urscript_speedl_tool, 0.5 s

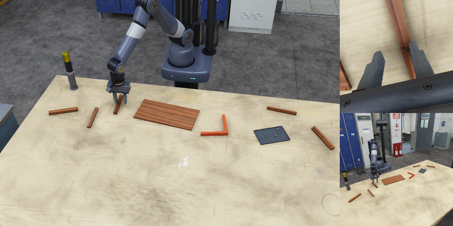R -286 1223 1461, -1 100 0, -99 -1 13, 40. Base. Camera 1256, -1 67 74, 100 2 0

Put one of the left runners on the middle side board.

speedl(in_tool([0.024, 0.031, -0.029, 0.06, 0.00, -0.02]), a=5)
rq_move(163)
set_base([0.000, 0.000, 0.000])
